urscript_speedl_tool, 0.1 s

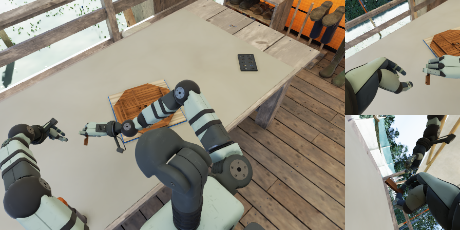R -392 855 578, -72 64 27, -69 -68 -25, 4, tips 15 27 90, 16 48 91, 5 38 52, -8 36 47. L -449 794 528, 48 87 11, 57 -22 -79, 12, tips 12 -22 105, 13 -56 105, 5 -36 62, -8 -34 56. Base. Camera 994, -3 79 62, 100 4 0

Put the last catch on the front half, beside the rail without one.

speedl(in_tool([-0.044, 0.033, 0.026, -0.44, -0.44, 0.33]), a=5) # right
rq_move(255) # right
set_thumb([0.000, 0.000, 0.000]) # right
set_index([0.000, 0.000, 0.000]) # right
set_middle([0.000, 0.000, 0.000]) # right
set_ring([0.000, 0.000, 0.000]) # right
speedl(in_tool([0.025, -0.048, -0.005, -0.04, 0.14, -0.53]), a=5) # left
rq_move(217) # left
set_thumb([0.000, 0.000, 0.000]) # left
set_index([0.000, 0.000, 0.000]) # left
set_middle([0.000, 0.000, 0.000]) # left
set_ring([0.000, 0.000, 0.000]) # left
set_base([0.000, 0.000, 0.00])
